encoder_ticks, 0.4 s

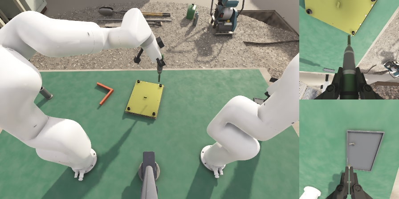R joints -46 18 -6 115 2 60 -40, 346 -691 92, -15 17 -97, -22 -97 -14, 2. L joints 8 7 31 111 20 43 129, 490 -66 274, 11 -45 -89, 98 22 0, 30. Camera -90 -1 795, 55 -1 -84, -2 -100 0
1530,2258,1977,3359,2066,2728,1588,2,2142,2126,2399,3306,2270,2541,3515,30

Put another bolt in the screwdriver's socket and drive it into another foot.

1560,2247,2051,3377,2102,2833,1421,0,2125,2017,2396,3365,2342,2600,3459,0
